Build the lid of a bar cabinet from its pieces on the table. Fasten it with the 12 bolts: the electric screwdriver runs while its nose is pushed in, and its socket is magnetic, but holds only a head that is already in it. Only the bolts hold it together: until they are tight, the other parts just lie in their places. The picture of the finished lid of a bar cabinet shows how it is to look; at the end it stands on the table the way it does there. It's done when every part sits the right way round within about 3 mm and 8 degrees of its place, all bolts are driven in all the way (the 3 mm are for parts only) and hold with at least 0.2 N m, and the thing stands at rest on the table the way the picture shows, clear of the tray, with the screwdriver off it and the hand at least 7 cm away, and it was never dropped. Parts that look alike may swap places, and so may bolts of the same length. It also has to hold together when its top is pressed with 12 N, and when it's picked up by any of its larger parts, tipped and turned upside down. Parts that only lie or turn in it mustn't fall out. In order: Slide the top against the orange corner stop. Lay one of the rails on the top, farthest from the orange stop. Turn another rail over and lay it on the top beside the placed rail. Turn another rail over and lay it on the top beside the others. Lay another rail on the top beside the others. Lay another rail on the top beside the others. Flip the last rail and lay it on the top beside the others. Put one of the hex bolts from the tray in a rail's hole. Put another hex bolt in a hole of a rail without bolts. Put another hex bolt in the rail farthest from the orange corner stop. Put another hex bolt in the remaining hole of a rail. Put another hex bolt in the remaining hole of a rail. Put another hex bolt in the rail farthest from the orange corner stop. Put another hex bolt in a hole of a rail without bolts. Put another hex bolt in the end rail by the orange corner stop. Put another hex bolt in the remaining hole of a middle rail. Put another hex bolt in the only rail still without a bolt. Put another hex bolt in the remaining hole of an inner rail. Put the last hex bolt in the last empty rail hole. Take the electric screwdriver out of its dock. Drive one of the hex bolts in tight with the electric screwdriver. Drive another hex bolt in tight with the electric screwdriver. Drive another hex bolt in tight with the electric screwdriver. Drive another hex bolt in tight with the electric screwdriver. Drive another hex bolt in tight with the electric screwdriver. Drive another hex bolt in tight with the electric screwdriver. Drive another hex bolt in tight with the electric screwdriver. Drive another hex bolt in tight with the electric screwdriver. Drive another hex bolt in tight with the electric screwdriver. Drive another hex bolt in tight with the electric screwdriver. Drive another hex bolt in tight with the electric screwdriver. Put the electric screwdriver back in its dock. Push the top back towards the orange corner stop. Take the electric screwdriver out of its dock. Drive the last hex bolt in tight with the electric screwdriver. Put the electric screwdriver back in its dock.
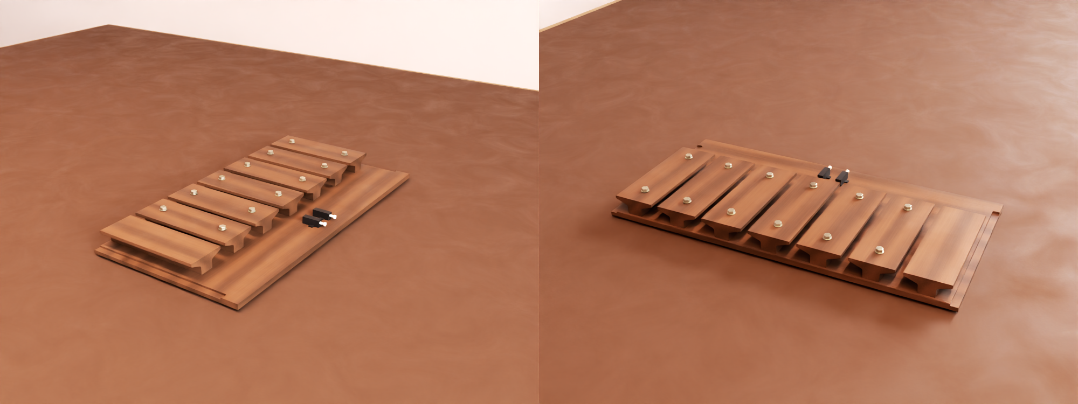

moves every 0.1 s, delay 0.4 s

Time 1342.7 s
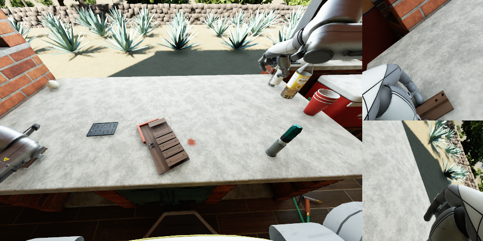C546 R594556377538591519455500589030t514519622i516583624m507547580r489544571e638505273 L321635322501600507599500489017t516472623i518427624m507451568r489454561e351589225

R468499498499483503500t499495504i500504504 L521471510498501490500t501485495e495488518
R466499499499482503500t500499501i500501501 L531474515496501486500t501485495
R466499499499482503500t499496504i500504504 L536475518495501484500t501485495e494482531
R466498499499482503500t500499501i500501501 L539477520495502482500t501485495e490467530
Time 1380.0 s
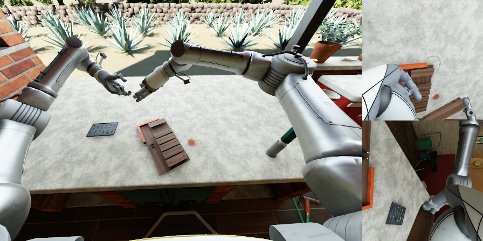C546 R456581377437567540446500416099t509494634i526610636m507609636r489547561e575539336 L434575382593501464500400497030t514481622i517418624m507453580r489456571e380563310

R506516493488507488500t498515502e483496502 L490488496509502517500
R506517492488507488500t498515502 L490488495509503516500
R506519491489508488500t497515502 L490490493509503516500
R506521491489509488500t497515502 L490490493510503516500e495481493
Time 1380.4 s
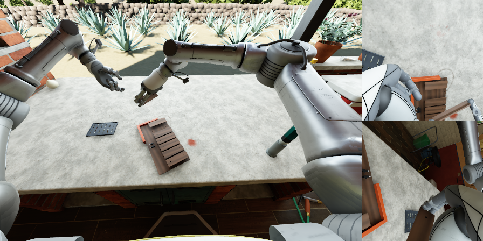C546 R459586374456584532438497422099t509494634i526610636m507609636r489547561e569531337 L429571381588529462524405483030t514481622i517418624m507453580r489456571e376550308

R507521492489509489500t497515502e484503501 L490488494510503516500
R508525491489509490500t497515502 L489487493509503516500
R508527491490511491500t497515502 L488488493509504516500
R509533489490511491500t497515502e491511502 L487490492510504516500
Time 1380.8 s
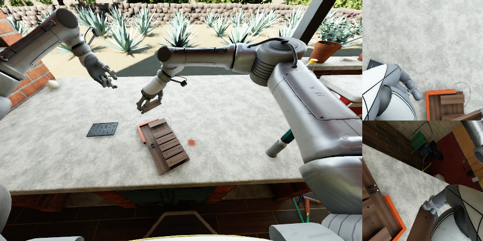C546 R462596371475595520428496430099t509494634i526610636m507609636r489547561e564530337 L423569379576555465546417469030t514481622i517418624m507453580r489456571e372543304

R509532490492511493500t497515502 L487489492510504516500
R507532492495508496500t497515502 L485490491510504516500
R505531495497505498500t497515502e494518502 L485490491510504516500
R502524498t497515502 L484490491509505516500
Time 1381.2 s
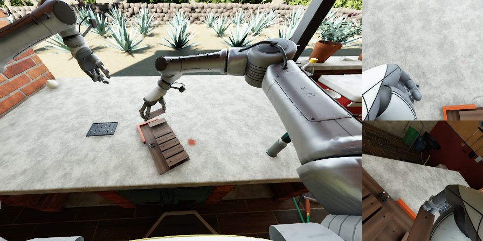C546 R465608366492599506418497443099t509494634i526610636m507609636r489547561e559532337 L417565377558576471562435455030t514481622i517418624m507453580r489456571e369534300

R501514499t497515502 L482490491509505515500
R501505500501500500500t497515502 L482490490510506515500
Rt497515502 L481491489510506515500e489494483
Rt497515502 L479491489509506514500
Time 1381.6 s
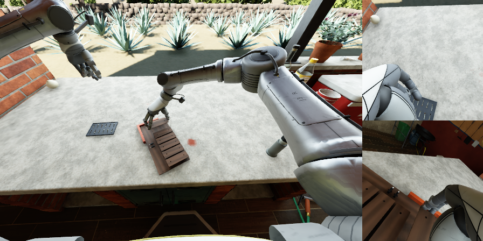C546 R468621364499600499412498452099t509494634i526610636m507609636r489547561e557536338 L409561374536591481571460443030t514481622i517418624m507453580r489456571e365530294

Rt497515502 L479491490508506512500
Rt497515502 L483493491505505509500
R501499499t497515502 L488495493504504506500
Rt497515502 L494497496502502504500
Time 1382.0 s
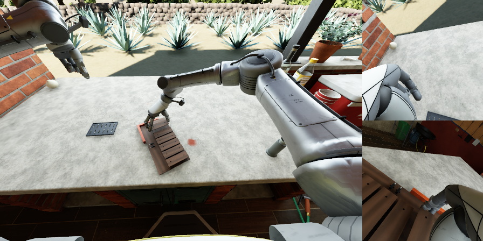C546 R468625364499600499412498452099t509494634i526610636m507609636r489547561e557539338 L399558371513599493572486432030t514481622i517418624m507453580r489456571e360528286

Rt497515502 L499498498
Rt497515502 L501498499500500500500
Rt497515502
Rt497515502
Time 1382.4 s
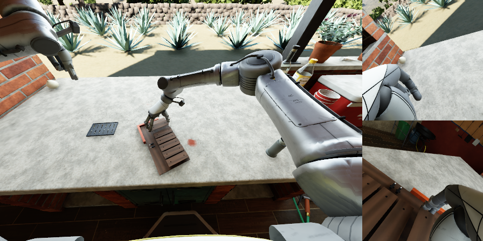C546 R468625364499600499412498452099t509494634i526610636m507609636r489547561e557539338 L391556368501600500568500427030t514481622i517418624m507453580r489456571e356527278

Rt497515502 L501499499
Rt497515502
Rt497515502
Rt497515502
Rt497515502
Rt497515502
Rt497515502
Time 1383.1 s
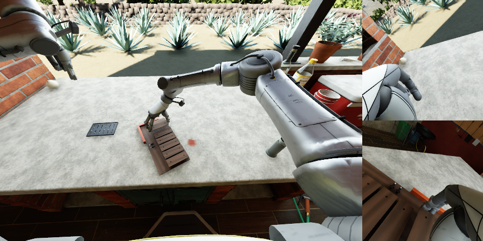C546 R468625364499600499412498452099t509494634i526610636m507609636r489547561e557539338 L391556368500600500568500427030t514481622i517418624m507453580r489456571e356527278

Rt497515502
Rt497515502
Rt497515502
Rt497515502
Rt497515502
Rt497515502
Rt497515502
Rt497515502
Rt497515502
Rt497515502
Rt497515502
Rt497515502
Rt497515502
Rt497515502
Rt497515502
Rt497515502
Rt497515502
Rt497515502
Rt497515502
Rt497515502
Rt497515502
Rt497515502
Rt497515502
Rt497515502
Rt497515502
Rt497515502
Rt497515502
Rt497515502
Rt497515502
Rt497515502
Rt497515502
Rt497515502
Rt497515502
Rt497515502
Rt497515502
Rt497515502
Rt497515502
Rt497515502
Rt497515502
Rt497515502
Rt497515502
Rt497515502
Rt497515502
Rt497515502
Rt497515502
Rt497515502
Rt497515502
Rt497515502
Rt497515502
R501499499499500500500t497515502
R502501499497500499500t497515502
R502503500496501498500t497515502
R501505500496501498500t497515502
R501505499497501498500t497515502
R502504499t497515502
R501502498t497515502
R501501498t497515502
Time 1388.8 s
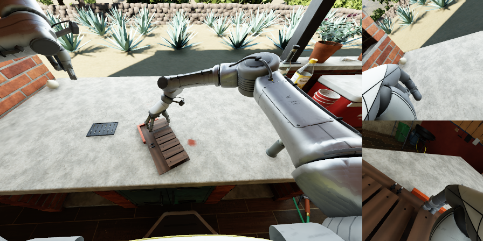C546 R469626364500600495412498453099t509494634i526610636m507609636r489547561e556541338 L391556368500600500568500427030t514481622i517418624m507453580r489456571e356527278

R501501499t497515502
R501501499t497515502
Rt497515502
Rt497515502
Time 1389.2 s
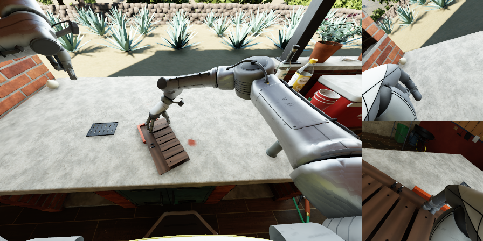C546 R469628364502600493411498454099t509494634i526610636m507609636r489547561e554543338 L391556368500600500568500427030t514481622i517418624m507453580r489456571e356527278

R501500499t497515502
Rt497515502
R501500499t497515502
R501500499t497515502
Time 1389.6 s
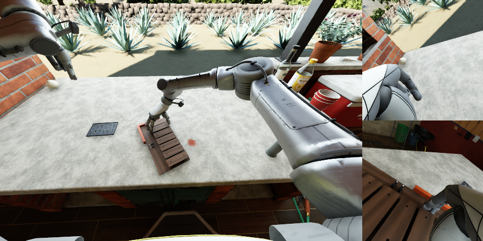C546 R469629364502600493411498454099t509494634i526610636m507609636r489547561e554544338 L391556368500600500568500427030t514481622i517418624m507453580r489456571e356527278

R501500499t497515502
Rt497515502
Rt497515502
Rt497515502
Rt497515502
Rt497515502
Rt497515502
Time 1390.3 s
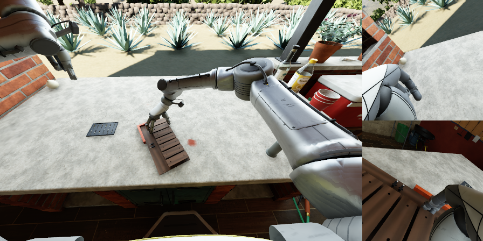C546 R469629364502600493411498454099t509494634i526610636m507609636r489547561e554544339 L391556368500600500568500427030t514481622i517418624m507453580r489456571e356527278

Rt497515502
Rt497515502
Rt497515502
Rt497515502
Rt497515502
Rt497515502
Rt497515502
Rt497515502
Rt497515502
Rt497515502
Rt497515502
Rt497515502
Rt497515502
Rt497515502
Rt497511501i499495501m500495500
Rt499504500i500498500m500498500
Rt500499500i500499500m500501500
R501499499500500500500i500501500
Rt500500501i500501500m500502500
hold
Rt500501500i500499500
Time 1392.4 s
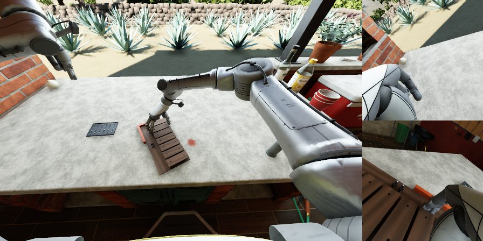C546 R469629364502600493411498454100t509493633i526610636m507609636r489547561e554544339 L391556368500600500568500427030t514481622i517418624m507453580r489456571e356527278

R501499499m500501500
hold
R500499499t500502501
R499499498500500501500
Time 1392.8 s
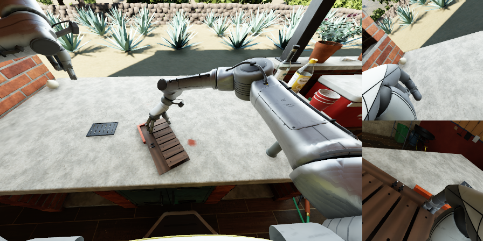C546 R469629364502600492411498454104t509491633i526611635m507611636r489547561e554544338 L391556368500600500568500427030t514481622i517418624m507453580r489456571e356527278

R500498498498500503500i500498501
R502496499497500505500i500499500
R503496500497500506500
R503496500497500507500
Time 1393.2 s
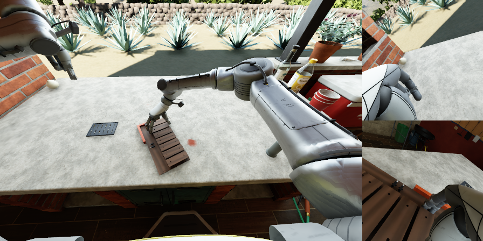C546 R469629364502600493411498454104t509491633i526611635m507611636r489547561e554544338 L391556368500600500568500427030t514481622i517418624m507453580r489456571e356527278

R504497500497500505500t500502500i500503499
R504498501i500505499
R503495500t500499500
R502492500t500497500m500501500r500498504
